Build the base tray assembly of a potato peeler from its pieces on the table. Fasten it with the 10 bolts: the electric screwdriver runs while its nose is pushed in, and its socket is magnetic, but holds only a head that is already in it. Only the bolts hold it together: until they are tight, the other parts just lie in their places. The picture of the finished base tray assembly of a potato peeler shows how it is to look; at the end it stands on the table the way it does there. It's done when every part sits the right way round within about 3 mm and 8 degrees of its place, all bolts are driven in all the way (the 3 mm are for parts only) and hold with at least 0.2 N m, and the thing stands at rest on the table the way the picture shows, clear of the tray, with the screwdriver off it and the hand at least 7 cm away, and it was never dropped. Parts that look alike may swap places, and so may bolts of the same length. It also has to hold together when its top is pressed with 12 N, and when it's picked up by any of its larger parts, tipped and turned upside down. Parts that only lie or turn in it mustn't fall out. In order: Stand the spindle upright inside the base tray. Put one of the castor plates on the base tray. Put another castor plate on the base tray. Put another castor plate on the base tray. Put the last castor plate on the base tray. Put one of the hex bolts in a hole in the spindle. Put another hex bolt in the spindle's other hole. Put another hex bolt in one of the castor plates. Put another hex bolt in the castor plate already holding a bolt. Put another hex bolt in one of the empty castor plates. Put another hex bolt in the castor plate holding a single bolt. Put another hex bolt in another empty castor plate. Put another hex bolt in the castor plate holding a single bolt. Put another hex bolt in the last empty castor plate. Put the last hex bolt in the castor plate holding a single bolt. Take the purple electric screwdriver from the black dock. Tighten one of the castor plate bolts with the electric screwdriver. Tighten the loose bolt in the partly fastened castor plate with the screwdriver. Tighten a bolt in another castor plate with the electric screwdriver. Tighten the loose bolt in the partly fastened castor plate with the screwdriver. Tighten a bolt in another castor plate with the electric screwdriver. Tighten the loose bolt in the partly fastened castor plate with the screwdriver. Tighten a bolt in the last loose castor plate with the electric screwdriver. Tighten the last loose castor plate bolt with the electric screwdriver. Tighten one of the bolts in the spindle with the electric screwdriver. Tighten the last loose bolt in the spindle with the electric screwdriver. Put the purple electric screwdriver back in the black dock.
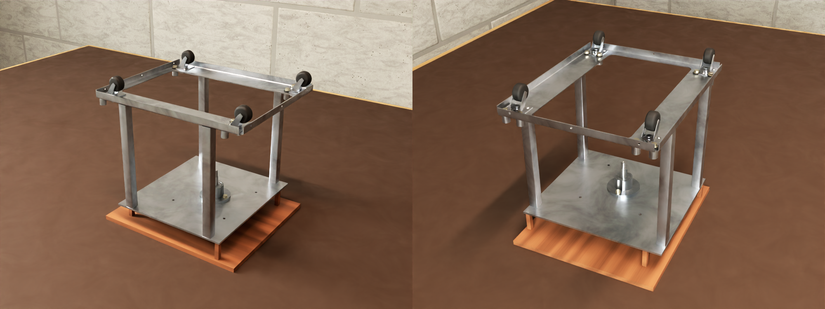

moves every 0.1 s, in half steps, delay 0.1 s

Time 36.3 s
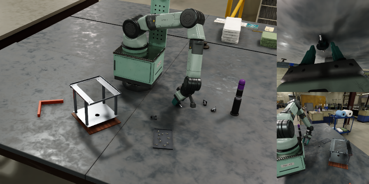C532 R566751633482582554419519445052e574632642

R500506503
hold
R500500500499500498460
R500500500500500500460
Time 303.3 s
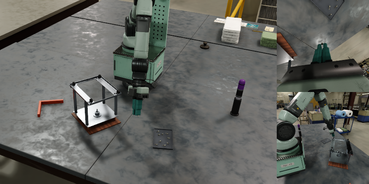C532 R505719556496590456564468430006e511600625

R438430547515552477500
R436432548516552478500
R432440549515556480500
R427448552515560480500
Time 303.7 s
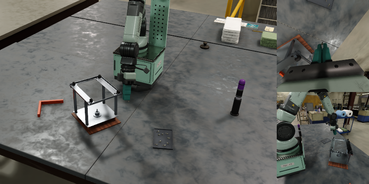C532 R492705566497594467529469409006e505589637

R423462558518564480500
R420476560519568482500
R415490561520572483500
R415500561520572486500
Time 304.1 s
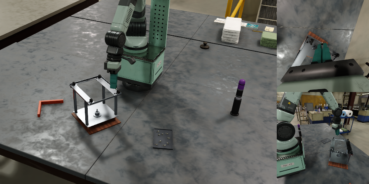C532 R476697578498598479479479404006e503584644

R417508562519572489500
R418514561519572492500
R430518553517560493500
R443520544515550497500
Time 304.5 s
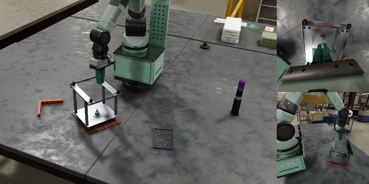C532 R459699591499600494433495426006e500586641

R464518528509532499500
R480516514504516499500
R492512506503506500500
hold
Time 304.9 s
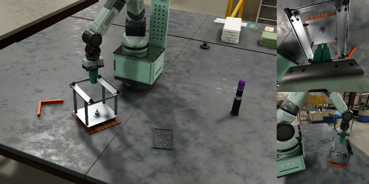C532 R452703596500600500419500442006e497589637

R500500500
R500500500500500500500
R500500500
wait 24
R500502500
R500510500
R500524500
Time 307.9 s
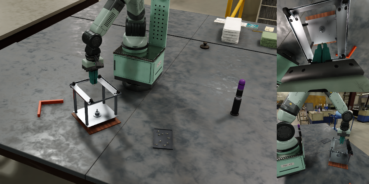C532 R452703596500600500419500442006e497590636

R500542500
R500560500
R498574501
R500580503
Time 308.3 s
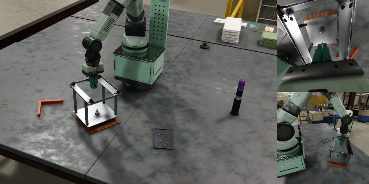C532 R452712596500600500419500442006e495594631

R500584503
R500580500
R500572500
R500564500
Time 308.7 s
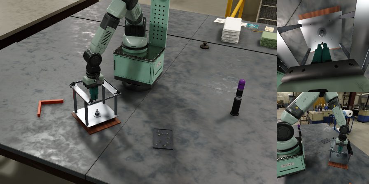C532 R452729596500600500419500442006e489603623

R500552500
R502542499
R502526499
R500516500
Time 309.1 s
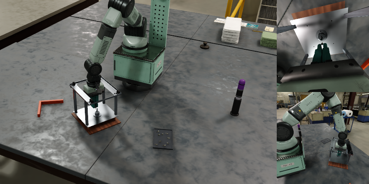C532 R452741596500600500419500442006e484610618

R500506500
hold
hold
R500500500
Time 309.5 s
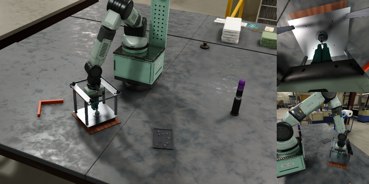C532 R452743596500600500419500442006e483612618

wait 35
R500502500
R500506500
R499508498
R500508500
R500506500
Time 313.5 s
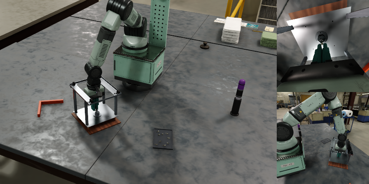C532 R452744596500600500419500442006e483612617

hold
R500502500
R500502500
hold
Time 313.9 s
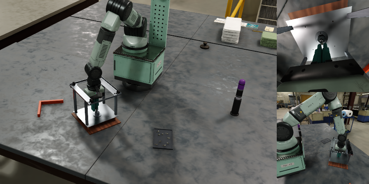C532 R452745596500600500419500442006e482613617

hold
R500502500
hold
R499502498
R499502498
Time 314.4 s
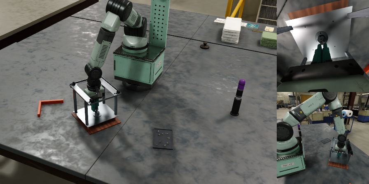C532 R452745596500600500419500442006e482613617

hold
R500504500
hold
hold
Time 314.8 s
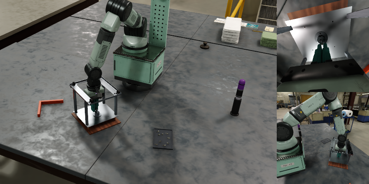C532 R452745596500600500419500442006e482614617

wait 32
R500502500
hold
R498502501
R500502503
R502502503
R503502500
hold
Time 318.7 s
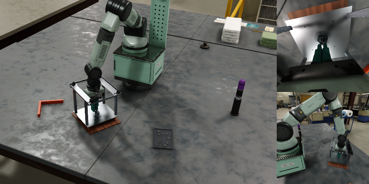C532 R452745596500600500419500442006e482614617

hold
R500504500
hold
hold
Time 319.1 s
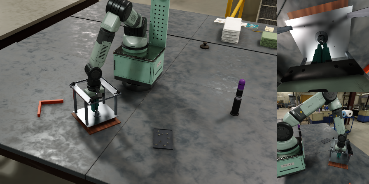C532 R452746596500600500419500442006e482614616

R500502497
R500502500
R500504500
hold
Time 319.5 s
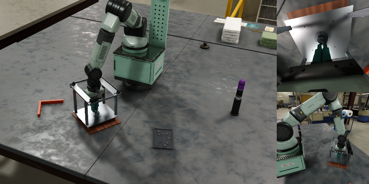C532 R452746596500600500419500442006e482614616

R500504500
R500502500501500502500
R500502500
R499502498
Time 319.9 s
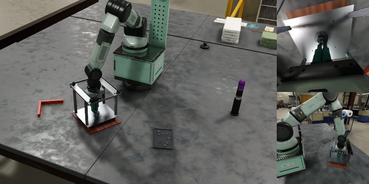C532 R452747596499600500419500442006e482615616

R500504500
hold
R500504500
hold
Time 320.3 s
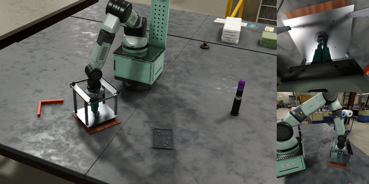C532 R452747596499600501419500442006e482615616

R500502500
hold
hold
R500500500
hold
hold
hold
hold
hold
hold
hold
hold
hold
hold
hold
hold
hold
hold
hold
hold
hold
hold
hold
hold
hold
hold
hold
hold
hold
hold
hold
hold
R500500500500500500504
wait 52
R500496500
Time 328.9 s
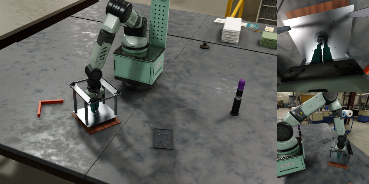C532 R452747596499600501419500442010e482615616

R500490500
R500474500
R502456499
R502434499
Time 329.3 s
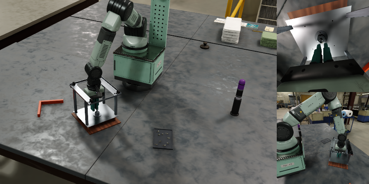C532 R452743596499600501419500442010e483613617

R500416500
R499402498
R499394498
R500394500
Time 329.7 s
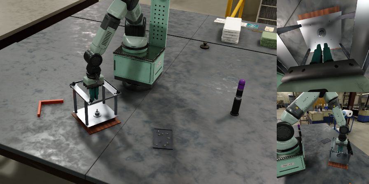C532 R452725596499600500419499442010e491602623

R500392500
R502396499
R505396497503498500500
R516416491505490504500
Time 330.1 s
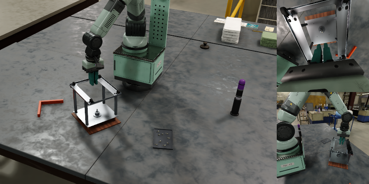C532 R452702596499600500419499442010e498590635

R531440485507482507500
R552470473513472511500
R568500461516462516500
R583516451517454517500
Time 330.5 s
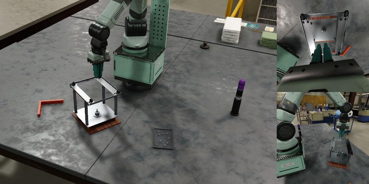C532 R458691593494600505426499433010e505586640

R587522450516452518500
R590526448514450520500
R587526450511452519500
R587528450510452517500
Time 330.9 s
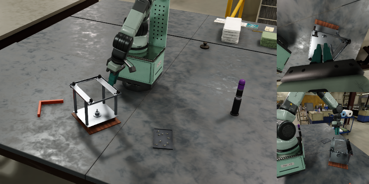C532 R478696581475596512458500409010e519592635

R582532453508454514500
R577546457505456514500
R571558459502458513500
R567568459501460512500
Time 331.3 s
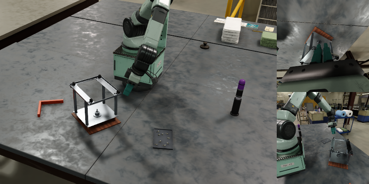C532 R495704571461592506490502401010e533600631

R564574462501464509500
R564576462500464507500
R564578462499464506500
R564578462496466505500
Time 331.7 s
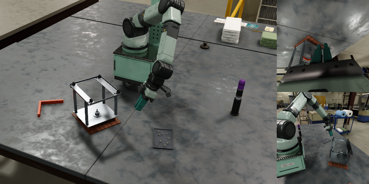C532 R509720563455589496517504401010e544612627

R567580459495464503500
R565576461495464503500
R566578462497464502500
R563574465496468501500
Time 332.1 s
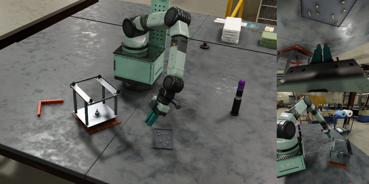C532 R523737554455587482541502409010e552626623

R556566468496472501500
R546554475496476501500
R530538483497484500500
R516518491499492498500
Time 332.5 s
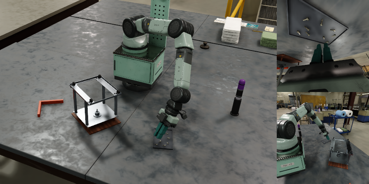C532 R533749548459587472558501418010e557639622

R505508497
hold
hold
hold
hold
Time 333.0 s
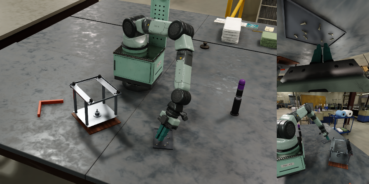C532 R535751547460587471560500420010e558641621

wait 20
R501502502
R501506502498504501500
R501510502498508501500
R500512500
R498510501
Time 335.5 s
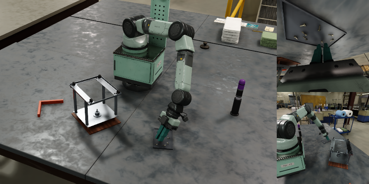C532 R535752548459586471557500418010e558643622

R498508501
R500506500
hold
R500502500
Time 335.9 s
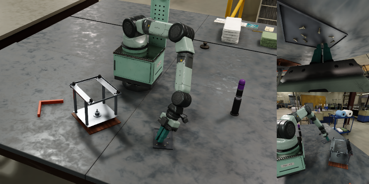C532 R535754548458586472557500418010e559645621

R500502500
R500502500500500500497
R500500500500500500507
R500500500
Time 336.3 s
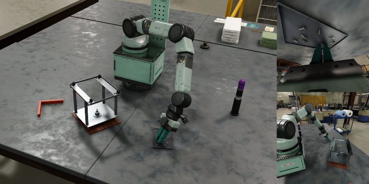C532 R534754548458586471557500418010e559645621

R500500500500500500497
hold
hold
hold
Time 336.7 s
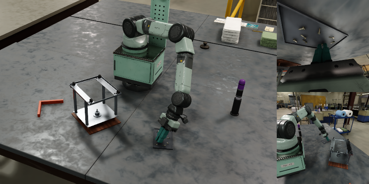C532 R534754548458586471557500418006e559645621

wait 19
R500498500
R500494500500502497500
R497490502501506492500
R491486504502516482500
R481488508505528469500
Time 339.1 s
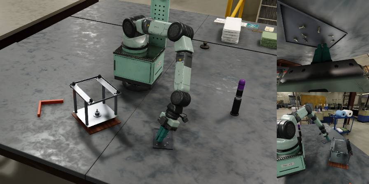C532 R534753548461588473554498416006e557643621

R477494512509538457500
R473498514511548450500
R474502516514554448500
R478506514516552450500
